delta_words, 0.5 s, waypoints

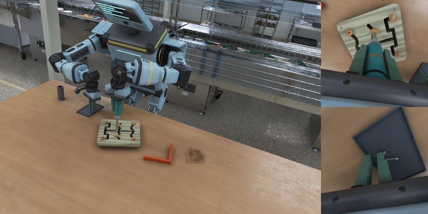R -325 806 1313, 0 100 0, -72 0 69, 12. L -141 637 1049, 0 100 0, -90 0 43, 30. Base. Camera 838, 5 50 87, 99 -11 0

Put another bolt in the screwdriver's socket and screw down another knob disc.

R left 2 up 1 away 1 ccw 53 L up 2 tipaway 0 close 29 B500500500
